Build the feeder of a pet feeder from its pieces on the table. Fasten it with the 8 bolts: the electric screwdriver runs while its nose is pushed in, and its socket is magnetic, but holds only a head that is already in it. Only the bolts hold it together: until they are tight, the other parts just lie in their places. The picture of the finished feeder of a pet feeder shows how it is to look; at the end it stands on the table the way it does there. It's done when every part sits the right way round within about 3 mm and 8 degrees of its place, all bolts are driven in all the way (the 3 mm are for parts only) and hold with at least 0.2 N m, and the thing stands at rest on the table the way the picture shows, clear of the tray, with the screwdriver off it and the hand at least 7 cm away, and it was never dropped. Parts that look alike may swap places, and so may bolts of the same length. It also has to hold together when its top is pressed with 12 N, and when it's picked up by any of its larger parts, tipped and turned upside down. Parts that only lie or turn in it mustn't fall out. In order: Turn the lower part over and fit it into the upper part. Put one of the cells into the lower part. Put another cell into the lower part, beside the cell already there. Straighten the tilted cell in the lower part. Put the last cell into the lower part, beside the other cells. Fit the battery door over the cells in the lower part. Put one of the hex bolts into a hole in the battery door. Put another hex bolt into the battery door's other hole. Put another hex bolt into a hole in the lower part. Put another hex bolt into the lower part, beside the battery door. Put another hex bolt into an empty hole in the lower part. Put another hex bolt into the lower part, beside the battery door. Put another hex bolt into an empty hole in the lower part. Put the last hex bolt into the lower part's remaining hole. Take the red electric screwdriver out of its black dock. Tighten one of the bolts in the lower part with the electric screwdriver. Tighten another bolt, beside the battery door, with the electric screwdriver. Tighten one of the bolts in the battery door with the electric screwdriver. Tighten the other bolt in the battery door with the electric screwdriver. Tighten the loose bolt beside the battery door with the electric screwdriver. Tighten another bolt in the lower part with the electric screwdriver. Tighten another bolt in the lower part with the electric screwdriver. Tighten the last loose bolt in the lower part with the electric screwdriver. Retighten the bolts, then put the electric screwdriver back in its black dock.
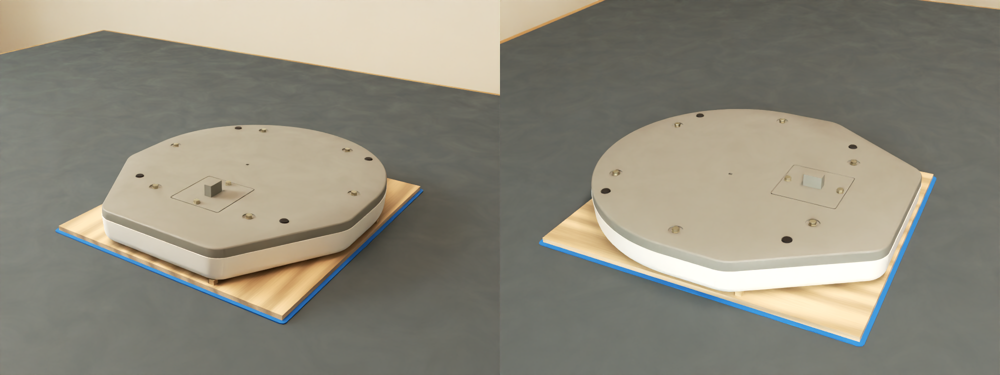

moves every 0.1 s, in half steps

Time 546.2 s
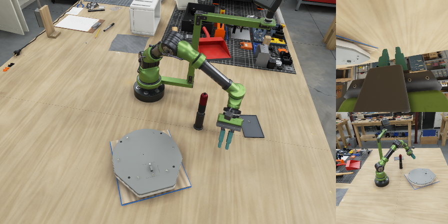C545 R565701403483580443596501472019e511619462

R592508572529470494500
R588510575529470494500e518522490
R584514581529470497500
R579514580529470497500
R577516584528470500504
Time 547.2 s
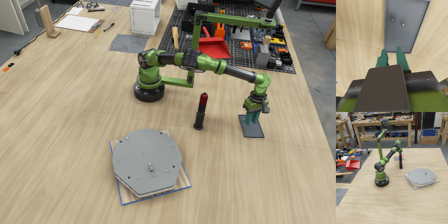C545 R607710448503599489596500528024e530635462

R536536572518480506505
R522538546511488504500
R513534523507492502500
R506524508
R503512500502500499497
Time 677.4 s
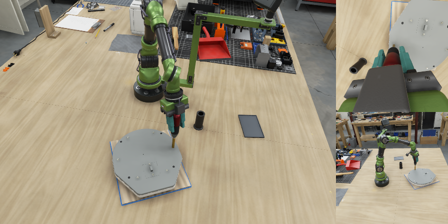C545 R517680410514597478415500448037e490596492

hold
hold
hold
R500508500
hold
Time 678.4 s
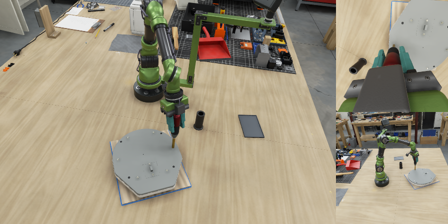C545 R517681410513597478415500448037e490596492

hold
hold
hold
hold
hold
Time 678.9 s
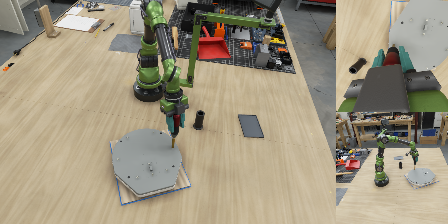C545 R517681410513597478415500448037e490596492

hold
hold
R500508500
hold
R500508500
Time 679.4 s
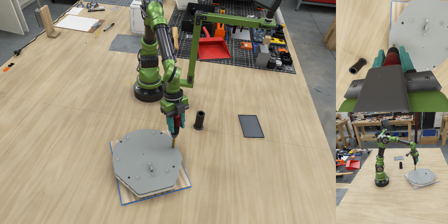C545 R517681410513597478415500448037e490596492

hold
R500508500
hold
hold
R501508502
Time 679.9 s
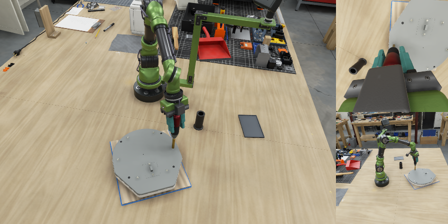C545 R517681410513597478415500448037e490596492

hold
R500508500
hold
hold
hold
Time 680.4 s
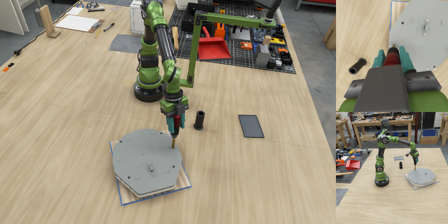C545 R517681410513597478415500448037e490596492

hold
hold
hold
hold
hold
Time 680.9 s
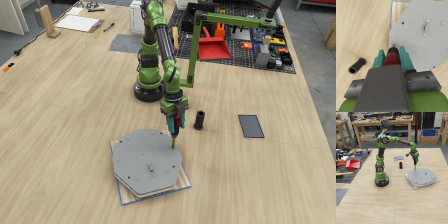C545 R517681410514597478415500447037e490596492

hold
hold
R500508500
hold
hold
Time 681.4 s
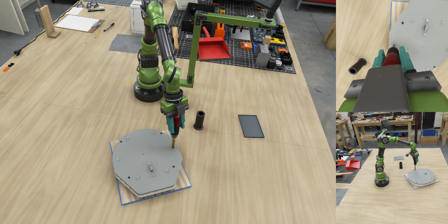C545 R517681410513597478415500448037e490596492

R501508502
hold
hold
hold
hold
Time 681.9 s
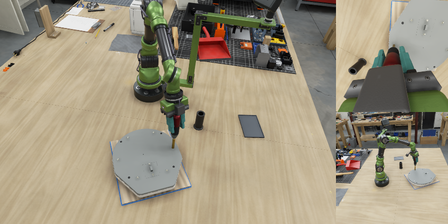C545 R517681410513597478415500448037e490596492

hold
hold
hold
hold
hold
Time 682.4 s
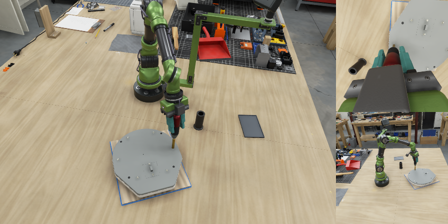C545 R517681410513597478415500448037e490596492

hold
hold
hold
hold
hold
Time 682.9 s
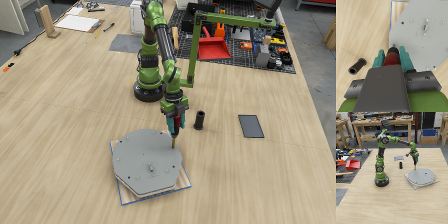C545 R517681410513597478415500448037e490596492

hold
hold
hold
hold
hold
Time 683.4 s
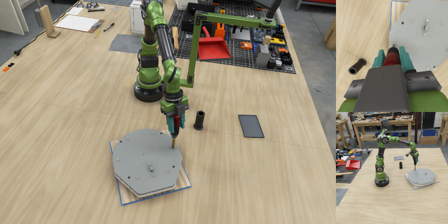C545 R517681410513597478415500448037e490596492

hold
hold
hold
hold
hold
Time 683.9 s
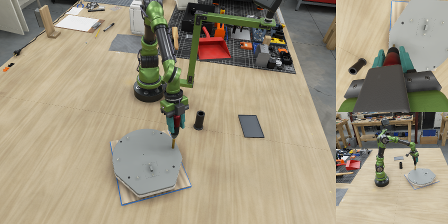C545 R517681410513597478415500448037e490596492

hold
hold
hold
hold
hold
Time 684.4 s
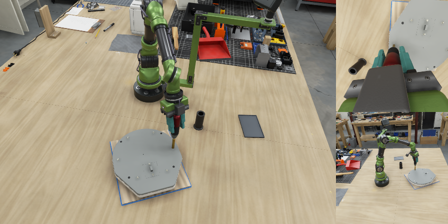C545 R517681410513597478415500448037e490596492

hold
hold
hold
hold
hold
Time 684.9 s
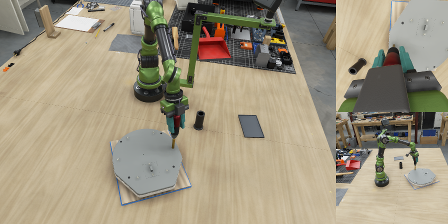C545 R517681410513597478415500448037e490596492

hold
hold
hold
hold
hold
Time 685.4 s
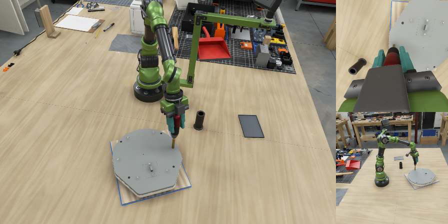C545 R517681410513597478415500448037e490596492

hold
hold
hold
hold
hold
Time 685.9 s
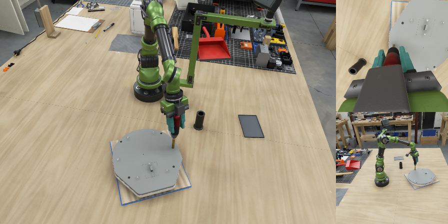C545 R517681410513597478415500448037e490596492

hold
hold
hold
hold
hold
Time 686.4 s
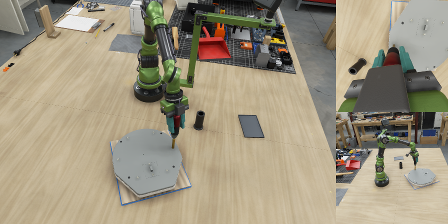C545 R517681410513597478415500448037e490596492

hold
hold
hold
hold
hold
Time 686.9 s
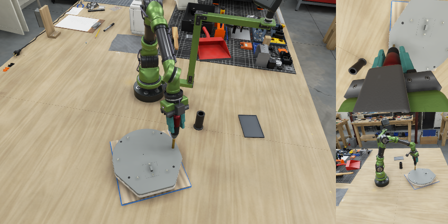C545 R517681410513597478415500448037e490596492

hold
hold
hold
hold
R501504502
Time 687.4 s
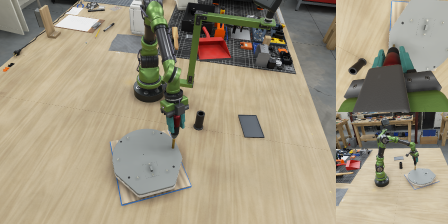C545 R517681410513597478415500448037e490596492

R501500502
R500492500
R499482496
R497470487
R493462467
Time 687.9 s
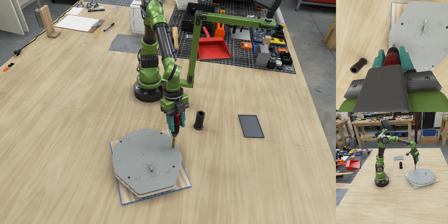C545 R517679409514597478415500448037e490596492

R488464445
R485472422
R481484407
R479496408
R482502422499500498500
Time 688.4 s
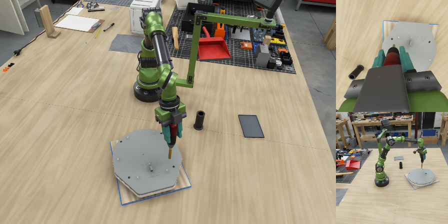C545 R512672388513597478415500448037e490603476

R490502446
R494502471
R498500488
hold
hold
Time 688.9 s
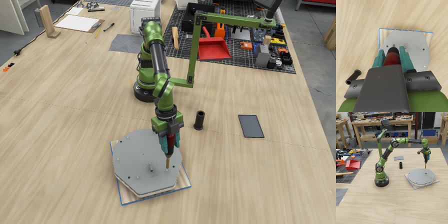C545 R510673380514596478415500448037e490607469

hold
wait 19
R500502500
R500510503
R498518504
R497522505
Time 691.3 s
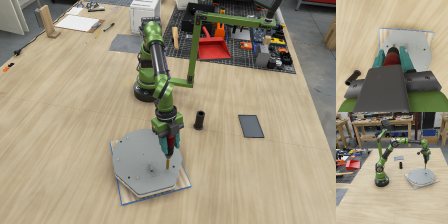C545 R510675381514596478415501448037e490607469

R498520504
R500514503
R501510502
R500508500
R500510500
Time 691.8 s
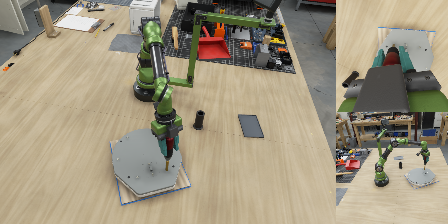C545 R510679381514596477415500448037e490607469

R500512500
R500512500
R500512500
hold
hold
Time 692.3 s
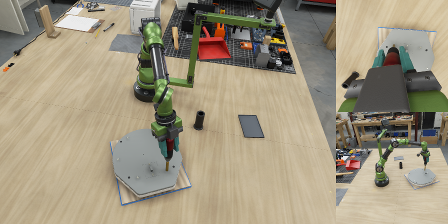C545 R510680381514597478415501448037e490608469

hold
hold
hold
R500508500
hold
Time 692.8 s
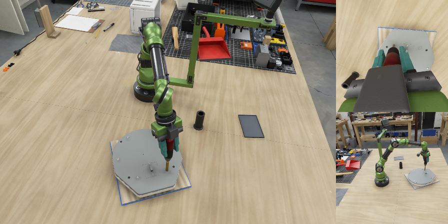C545 R510680381514597478415501448037e490608469

hold
R500508500
R500510500
hold
R500510500
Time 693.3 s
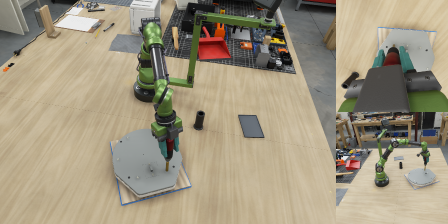C545 R510680381514596478415500448037e490608469

hold
hold
hold
R500510500
hold
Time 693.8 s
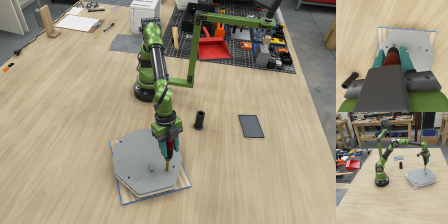C545 R510681381514596478415500448037e490608469

hold
hold
hold
R500510500
hold
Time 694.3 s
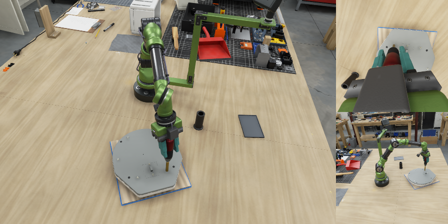C545 R510681381514596478415500448037e490608469

hold
R500510500
hold
hold
hold
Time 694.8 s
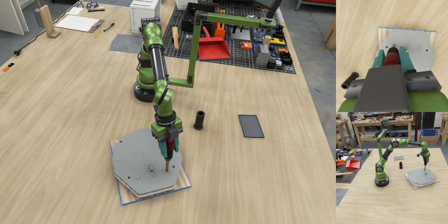C545 R510681381514596478415501448037e490608469

hold
R500510500
hold
hold
hold
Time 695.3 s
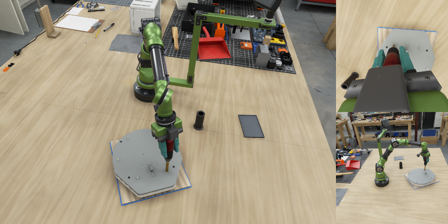C545 R510681381514596478415501448037e490608469

hold
hold
hold
R500510500
hold
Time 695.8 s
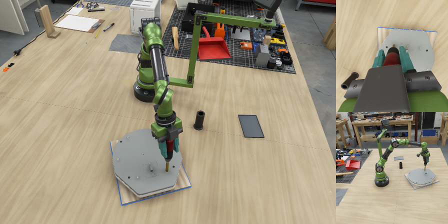C545 R510681381514597478415500447037e490608469

hold
hold
hold
hold
hold
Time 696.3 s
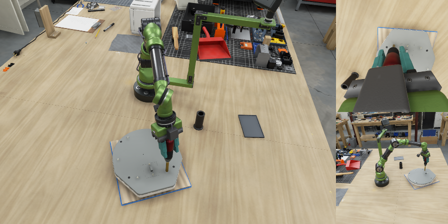C545 R510681381514596478415501448037e490608469

R500508500
R500506500
R500502500
R500498500
R497488503
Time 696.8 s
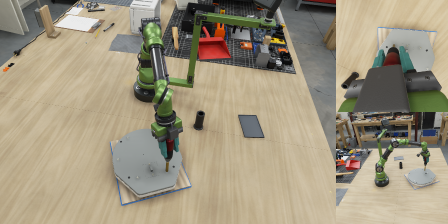C545 R510681381514596478415501448037e490608469

R493478504
R476464509
R456462516
R441470520
R434482523
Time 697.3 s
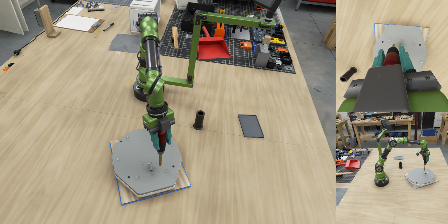C545 R502673385514596478415500448037e486604474

R444492520
R463496512
R484498506
R494500502
hold
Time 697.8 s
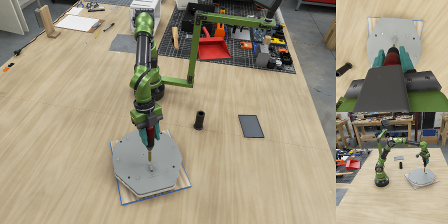C545 R493673388514596478415501448037e484602477

hold
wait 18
R500500500
R498508501
R498516501
R497520503
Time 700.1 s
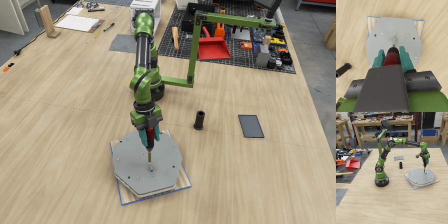C545 R493675388514596478415501448037e483603477

R498520504
R498516501
R500512500
R500508500
R501506502
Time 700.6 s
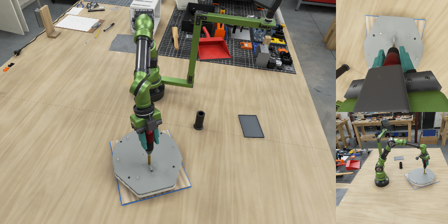C545 R492679388514596478415500448037e483603476

hold
R503506503
hold
R503508503
R501510504
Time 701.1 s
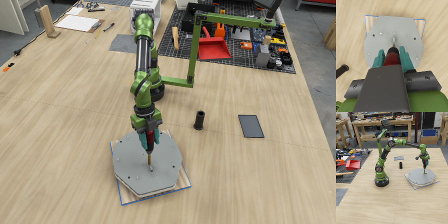C545 R493679388514596477415500448037e483603476

R500512503
R501512502
hold
hold
hold
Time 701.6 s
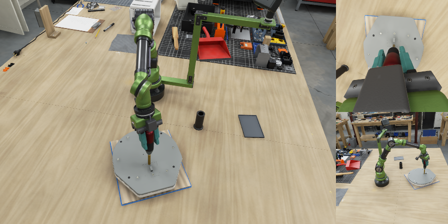C545 R493679388514596477415500448037e483603476

hold
hold
hold
hold
R501506502
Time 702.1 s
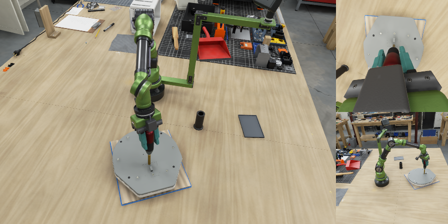C545 R493679388514596477415500448037e483603476

R503504503
R503502503
R503504503
R503506503
R503510503
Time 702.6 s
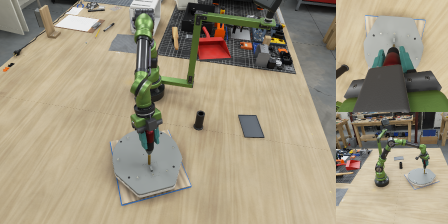C545 R493679388513596477415499448037e483603477

R503512503
R501512502
R501512502
R501512502
hold
